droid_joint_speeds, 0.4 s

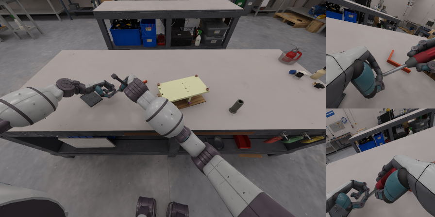R joints 61 -1 -53 104 2 -70 91, 678 326 135, 13 75 -65, 98 -19 -3, 24, tips 21 35 153, 33 79 155, 9 79 154. L joints 44 70 -30 92 121 -38 -2, 686 418 46, -4 -75 -66, -100 3 3, 0, tips 24 -49 133, 28 -64 135, 9 -56 79. Torso joints 417. Base. Head 8 54. Camera 216 10 599, 58 8 -81, 14 -99 0

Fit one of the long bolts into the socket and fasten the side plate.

[0.00, 0.00, 0.00, 0.00, 0.00, 0.00, 0.00, 0.93, 0.001, -0.003, 0.000, 0.000, 0.000, 0.000, 0.000, 0.000, 0.000, 0.00, 0.01, 0.00, 0.03, -0.01, 0.01, 0.03, 1.00, 0.000, 0.000, 0.000, 0.000, 0.000, 0.000, 0.000, 0.000, 0.000, 0.000, 0.000, 0.000, 0.000, 0.00, 0.00]
